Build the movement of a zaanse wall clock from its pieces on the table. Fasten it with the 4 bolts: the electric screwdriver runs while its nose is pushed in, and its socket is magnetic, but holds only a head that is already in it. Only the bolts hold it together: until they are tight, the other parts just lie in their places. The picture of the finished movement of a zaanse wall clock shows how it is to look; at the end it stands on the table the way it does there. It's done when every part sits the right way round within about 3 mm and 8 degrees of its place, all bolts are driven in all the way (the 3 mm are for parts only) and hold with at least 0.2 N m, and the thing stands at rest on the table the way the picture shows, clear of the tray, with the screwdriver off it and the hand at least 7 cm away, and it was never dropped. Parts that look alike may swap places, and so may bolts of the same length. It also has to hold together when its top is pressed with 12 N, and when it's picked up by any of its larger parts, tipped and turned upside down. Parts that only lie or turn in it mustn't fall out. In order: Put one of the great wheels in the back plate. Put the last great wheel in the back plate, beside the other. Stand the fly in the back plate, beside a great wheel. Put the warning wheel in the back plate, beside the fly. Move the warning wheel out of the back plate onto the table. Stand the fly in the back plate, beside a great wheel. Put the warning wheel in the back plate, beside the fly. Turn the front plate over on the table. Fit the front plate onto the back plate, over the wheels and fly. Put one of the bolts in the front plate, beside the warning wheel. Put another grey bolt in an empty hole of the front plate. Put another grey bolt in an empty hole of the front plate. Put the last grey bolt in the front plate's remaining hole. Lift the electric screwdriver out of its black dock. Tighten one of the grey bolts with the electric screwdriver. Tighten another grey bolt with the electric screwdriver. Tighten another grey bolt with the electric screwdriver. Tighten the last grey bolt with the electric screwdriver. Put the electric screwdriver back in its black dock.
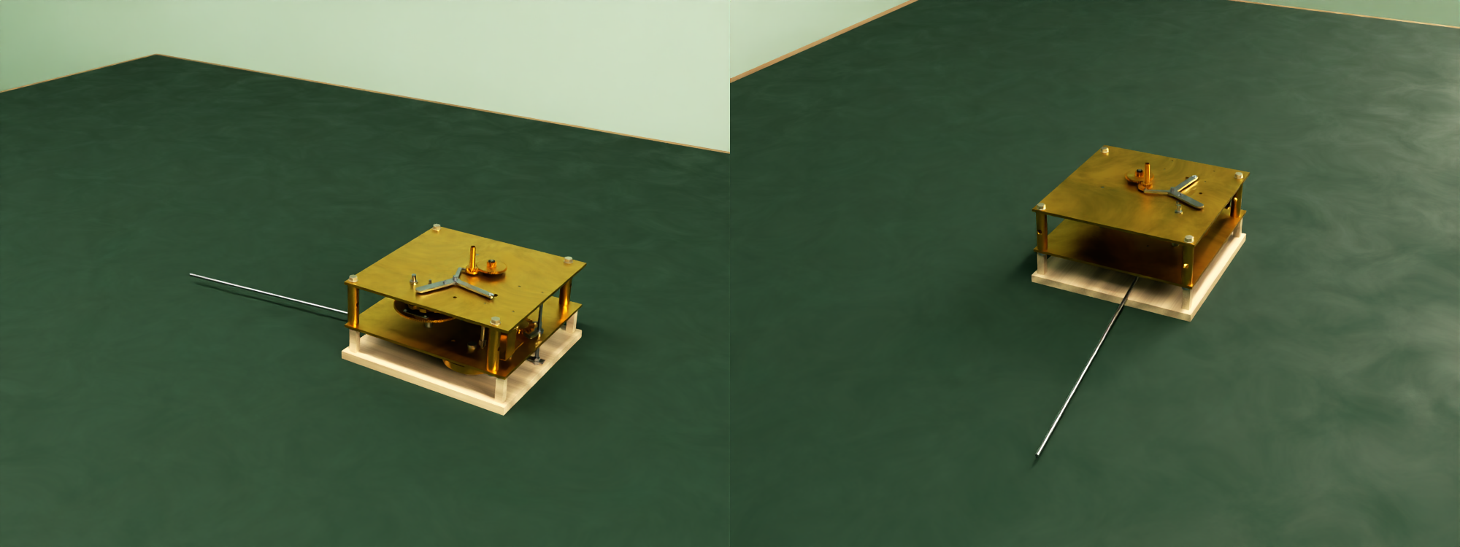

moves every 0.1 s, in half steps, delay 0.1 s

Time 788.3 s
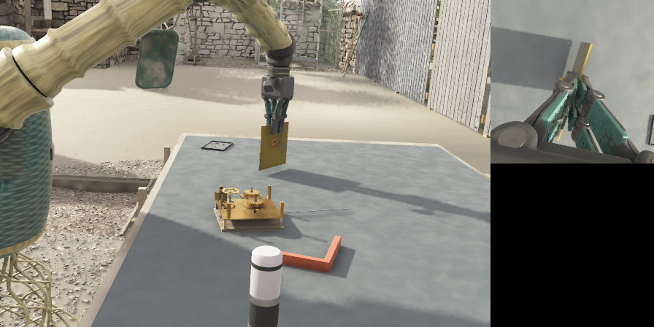C515 R524573633500600500421500561002e477479529

R522498500500454500500
R522498500500454500500
R523498498500454500500e520528492
R523498498500454498500
R523498498500454500500
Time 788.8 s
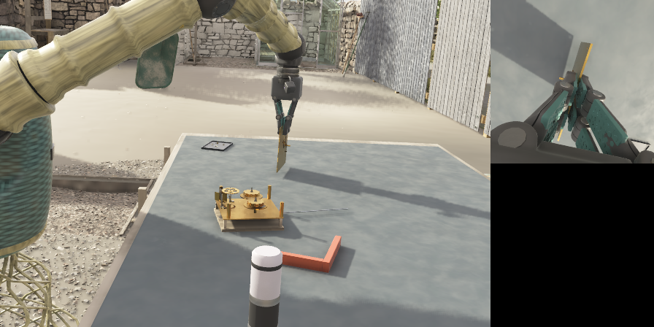C515 R531573633500600500402500521002e482486527

R522498500500454500500
R522498500500454500500
R521498498500454500500e515526495
R523496498500454498500
R522500500502454500500
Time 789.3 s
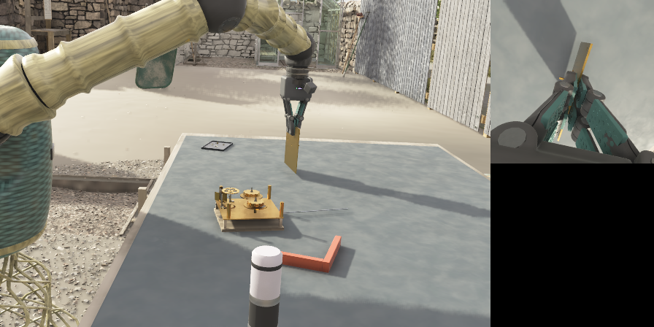C515 R538573632500600499404500472002e487494526

R520498500500456500500
R518498499500460500500
R516496499500466498500e508520500
R511496498500476498500
R506498499500486500500
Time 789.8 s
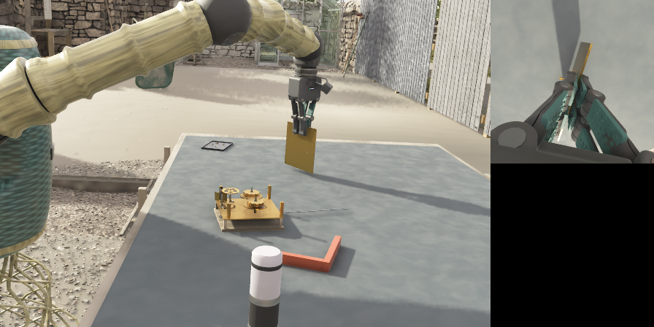C515 R543573632500600500420500440002e488498526

R502498500500494500500
hold
R500498500
hold
hold
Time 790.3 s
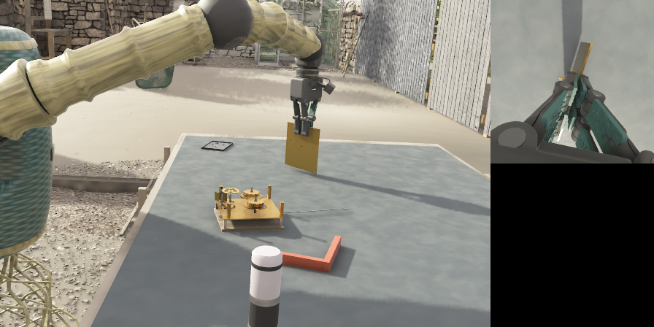C515 R544573632500600500424500435002e489499526

hold
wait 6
R498502500
R498506500
R498508500
R500506500
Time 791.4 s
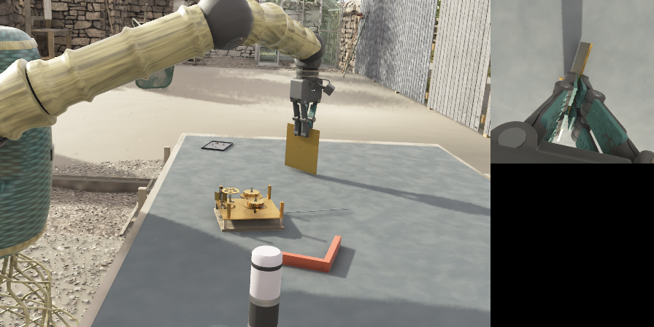C515 R544574632500600500424500435002e489500526

R500504500
hold
R498500500
R498500500
R500500500
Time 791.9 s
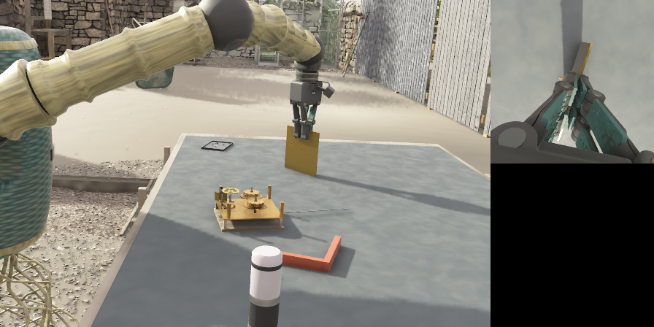C515 R544576632500600500424500435002e489500526

R500500500
hold
hold
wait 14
R500500502500500500509
hold
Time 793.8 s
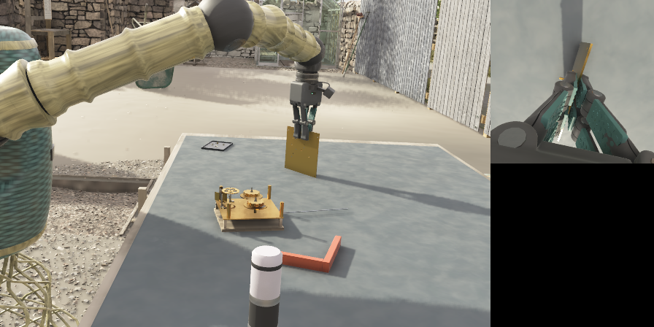C515 R544576632500600500424500435002e489500526

R498500500500500500506
R498498500
hold
R496500499502498498500
R493500495507498493500
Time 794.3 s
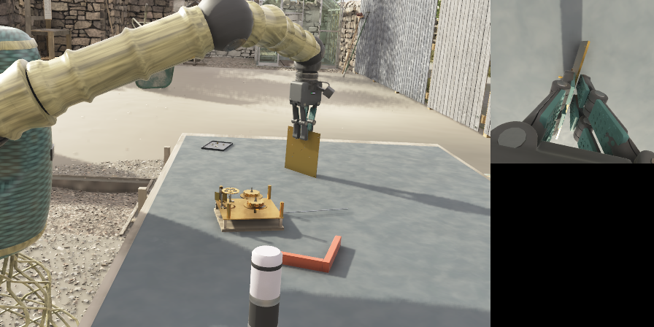C515 R544576632500600500424500435007e489500526

R487500485513500486500
R478500479518500479500
R474500479521500476500
R472502476521500474500
R472504476523500474500e485462428
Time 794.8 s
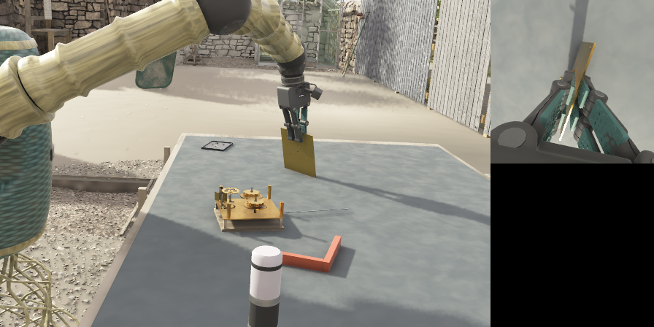C515 R539576628518597515426523437007e488492512

R472506476523500476500
R472510476521500476500
R472516476521500476503e477464459
R474518479521500478500
R478522479518500481505
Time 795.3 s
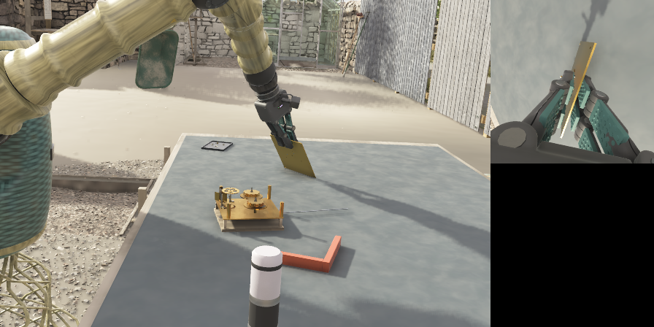C515 R531580621541585534436553445010e482481496

R477524483513500486500
R478526486505500493504
R483528484
R485528485498500502504
R486528487495500505500
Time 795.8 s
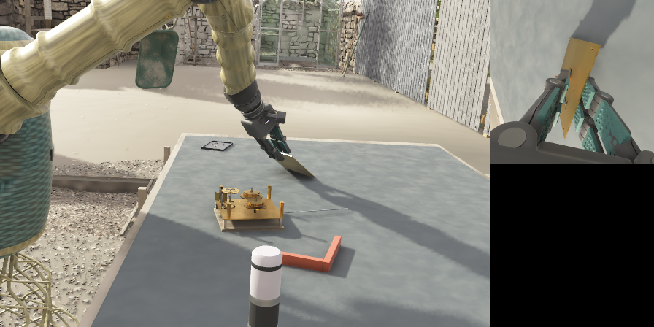C515 R525587616548578541441563449022e481479492

R489528492495500507505e506510501
R491526494492500509500
R493524493492500511503
R493520495492500509500
R491520494492500509500
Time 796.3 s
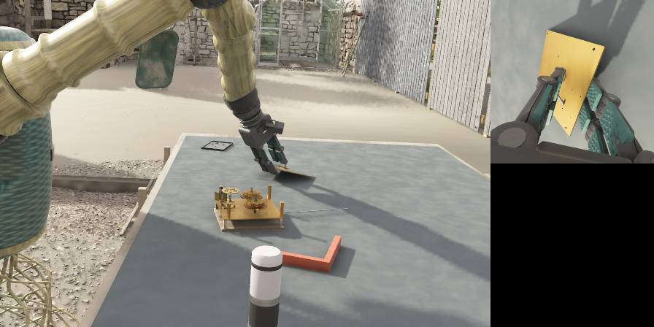C515 R523594614542584536436555446031e482481493

R493516497492500509500
R494510497495500507504
R496504497495500505500
R498502498495500505500
R500500502493500507500
